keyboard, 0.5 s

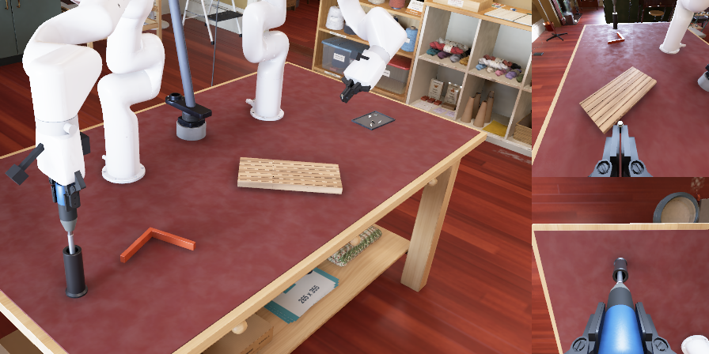R -353 659 1004, 0 100 0, -75 0 66, 35. L 308 686 1715, -58 59 -56, -70 0 71, 2. Camera 915, 4 51 86, 100 -8 0

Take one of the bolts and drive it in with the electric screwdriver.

R> d62 r68 w27 i1 q3 l3 x34 L> x2
